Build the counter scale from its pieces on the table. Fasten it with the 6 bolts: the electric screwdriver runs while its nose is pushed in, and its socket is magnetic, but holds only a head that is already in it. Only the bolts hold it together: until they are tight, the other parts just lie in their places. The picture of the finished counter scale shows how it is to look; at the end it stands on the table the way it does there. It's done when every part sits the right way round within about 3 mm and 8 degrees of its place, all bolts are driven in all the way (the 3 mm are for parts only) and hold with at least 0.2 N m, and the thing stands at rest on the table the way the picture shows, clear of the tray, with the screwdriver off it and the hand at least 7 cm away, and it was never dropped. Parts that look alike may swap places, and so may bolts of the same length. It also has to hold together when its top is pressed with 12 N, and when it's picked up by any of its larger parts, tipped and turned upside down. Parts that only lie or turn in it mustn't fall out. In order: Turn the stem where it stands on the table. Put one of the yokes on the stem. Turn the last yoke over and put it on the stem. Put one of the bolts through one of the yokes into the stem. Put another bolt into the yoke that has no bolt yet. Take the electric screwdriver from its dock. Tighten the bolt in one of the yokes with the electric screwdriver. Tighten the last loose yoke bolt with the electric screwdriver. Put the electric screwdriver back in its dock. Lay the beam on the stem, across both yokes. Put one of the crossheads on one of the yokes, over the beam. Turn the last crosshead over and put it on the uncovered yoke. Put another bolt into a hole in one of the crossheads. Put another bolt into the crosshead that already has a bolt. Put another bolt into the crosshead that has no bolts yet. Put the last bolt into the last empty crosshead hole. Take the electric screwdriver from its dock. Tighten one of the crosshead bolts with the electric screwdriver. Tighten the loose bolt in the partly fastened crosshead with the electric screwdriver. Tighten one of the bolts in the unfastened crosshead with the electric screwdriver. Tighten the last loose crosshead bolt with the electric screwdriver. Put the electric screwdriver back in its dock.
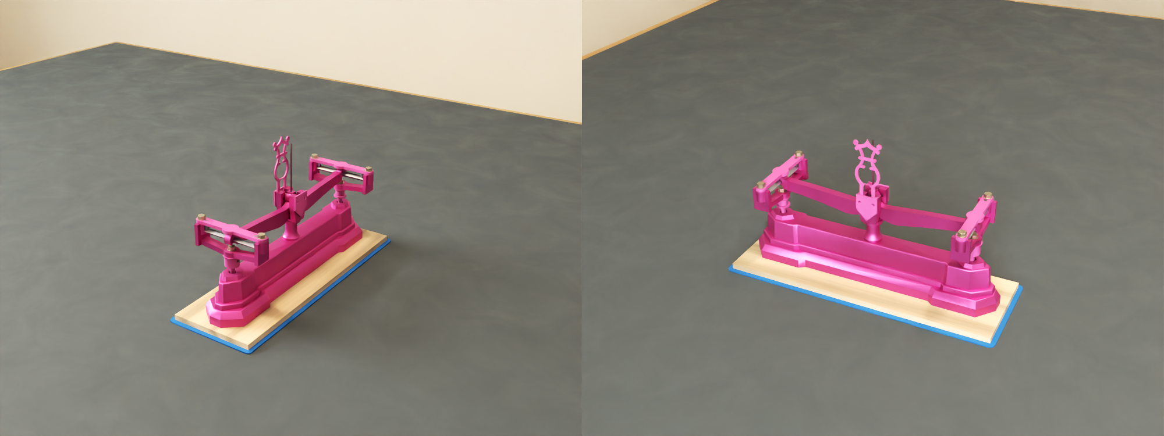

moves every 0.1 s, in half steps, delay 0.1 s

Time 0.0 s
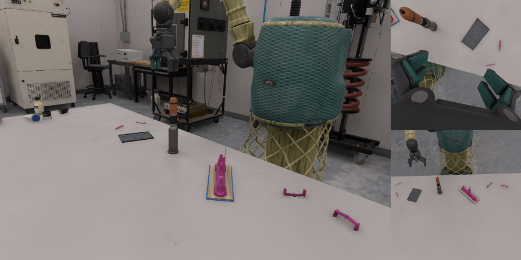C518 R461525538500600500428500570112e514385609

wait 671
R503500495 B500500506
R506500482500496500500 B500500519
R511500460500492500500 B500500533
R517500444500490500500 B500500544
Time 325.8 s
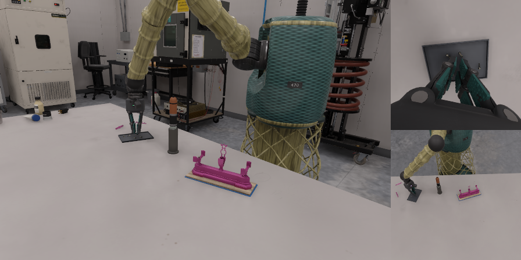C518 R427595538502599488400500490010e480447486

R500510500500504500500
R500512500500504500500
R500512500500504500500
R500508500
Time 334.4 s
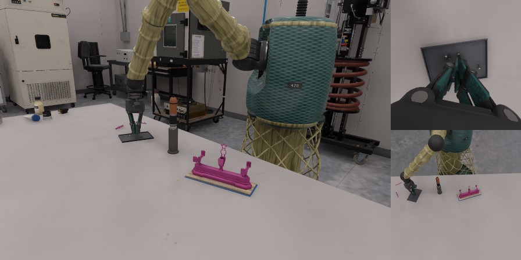C518 R427595537501599488400501494006e479443491

Re479458555
Re479462555
Re479464555
Re481466556
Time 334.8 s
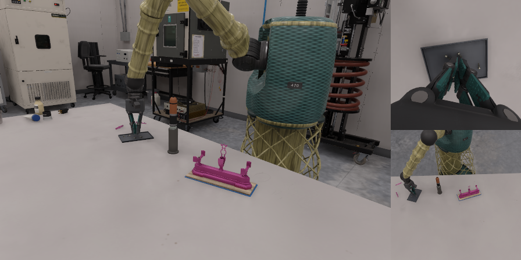C518 R427595537502599488400501494006e474435503

R500498500e481470556
Re483472554
Re483476554
Re483478554
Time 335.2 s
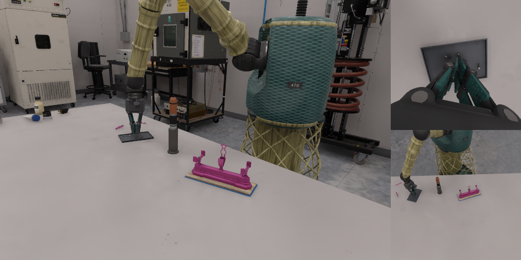C518 R427595537501599488400501494006e469429516

Re484480551
Re488484549
R502492493e495484536
R504484483497498503500e505480521
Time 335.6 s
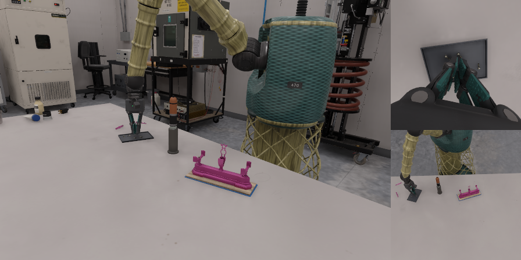C518 R427595537502599488400501494006e467425526

R506472466493494506500
R510462448489492507500e521462534
R512448433484490508500
R514440424480490511500
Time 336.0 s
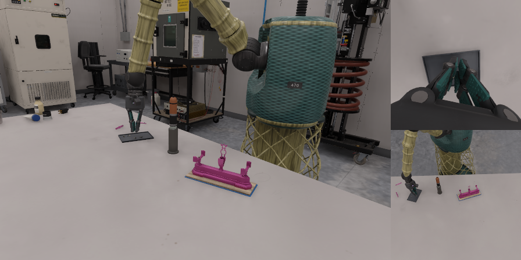C518 R428588528498598481401496489006e471417533

R515440420480492511500
R516442416480492511500e520460561
R515446420480494509500e508470579
R518450423480498509500
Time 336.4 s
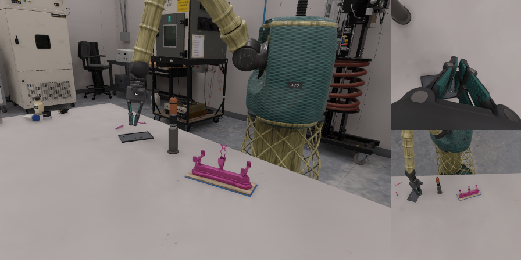C518 R431575510491594467402485484006e475407548

R517458438481500507500
R513468453484500504500e475508597
R514476459488500503500e495502536
R515480461491500504500
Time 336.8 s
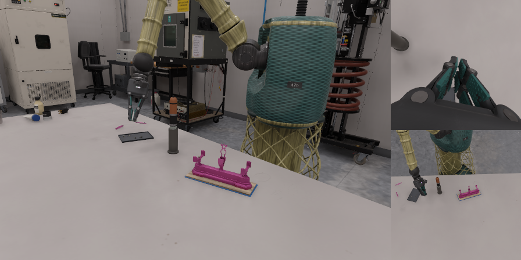C518 R435567497487589455403479486006e472407567

R514476459489500505500
R521466443483504506500
R529456427477508508500
R537456418475510506500
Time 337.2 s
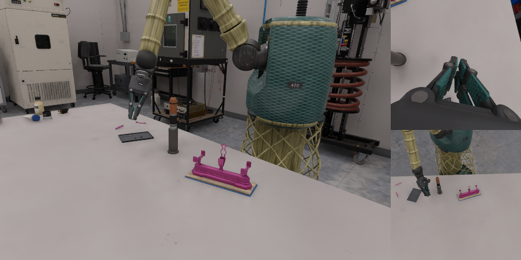C518 R439560486483583447404474491006e485401547

R541458417473512507500
R540460422472516505500
R543464419470520505500
R550468421470522505500
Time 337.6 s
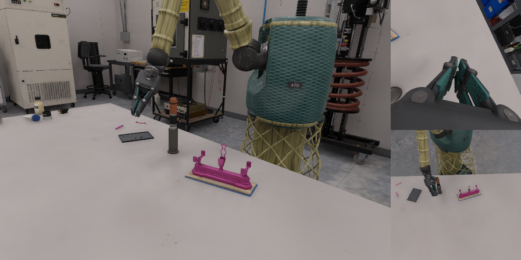C518 R447551468473570434405470508006e501398526

R559472423470526505500e581504413
R566474426470530505500
R571480430472532505500
R578488433473534507500
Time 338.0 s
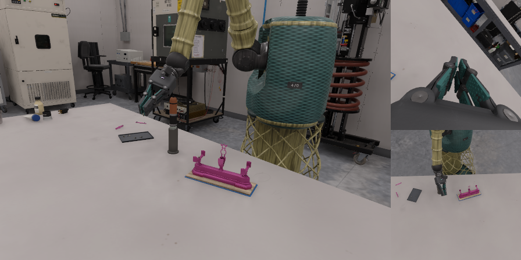C518 R460545451455553428411471534006e523401506

R581492438473538507500
R583498444475540508500
R580504451478538510500e661556420
R580512457480538509500e639558438
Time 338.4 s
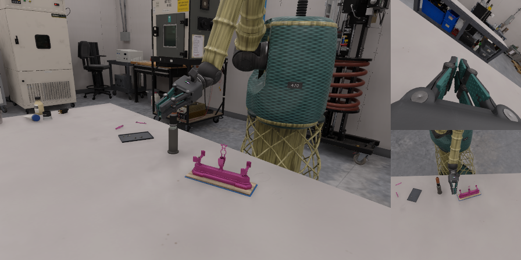C518 R478544438433537435426475562006e558411486

R577518462480538511500e586548458
R580522467480538511500e526540465
R586526474482538511500e486538462
R589530477485540512500e459550451
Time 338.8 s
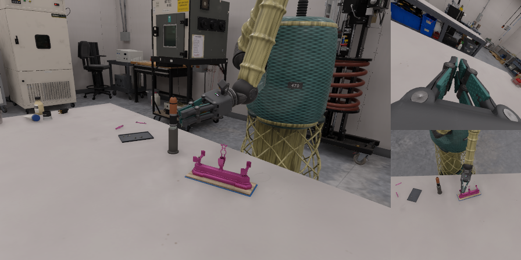C518 R496548431415522453449481584006e567420477

R590534479485542512500e440566443
R587538486485542512500e439580439
R585542493486542512500e480588439
R586546497486542510500
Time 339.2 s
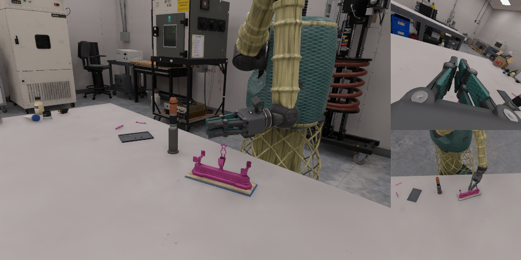C518 R516556428402511481480488597006e558436465

R589548500487542507500
R582550504489542505500
R568552508490538502500
R553548507492532500500
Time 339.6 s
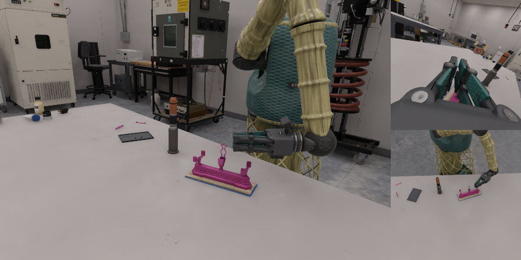C518 R535567429401506512512496599006e566453456

R536542505494522500500
R517530504496512499500
R502518501
R498510500
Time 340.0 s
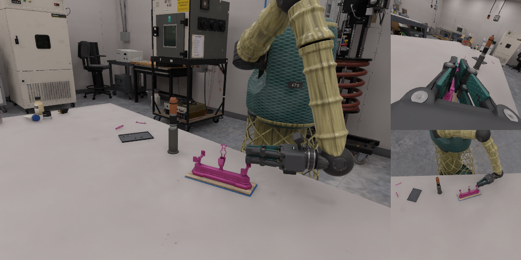C518 R542575430404506525525499597006e567461453

R500504498498500500500
hold
hold
hold
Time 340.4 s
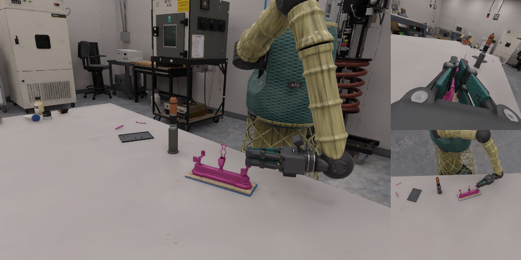C518 R542576430404507525526500597006e567462452

hold
R500500500
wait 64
R500502500
R500504500
R500508500
R500508500
